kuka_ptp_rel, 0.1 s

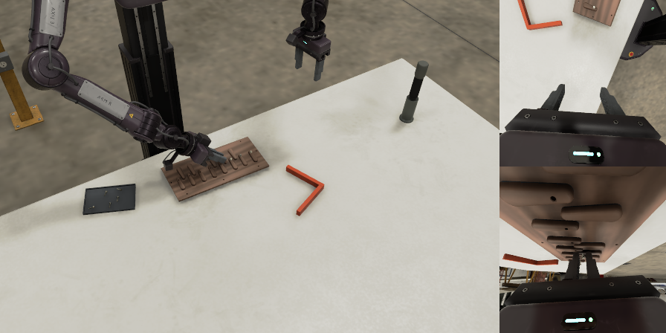R joints 44 31 -104 78 -9 6 31, 387 25 35, 11 72 -68, -99 4 -12, 12. L joints 103 71 -122 115 -70 -5 52, 390 329 253, 0 -1 -100, -98 -17 0, 68. Torso joints 883. Base. Camera 1350 -430 1148, -59 34 -74, 50 86 0

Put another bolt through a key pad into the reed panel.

R: PTP_REL {A1 0.15, A2 0.24, A3 0.07, A4 0.51, A5 -0.15, A6 -0.23, A7 0.07}
R: GRIP(20.9)
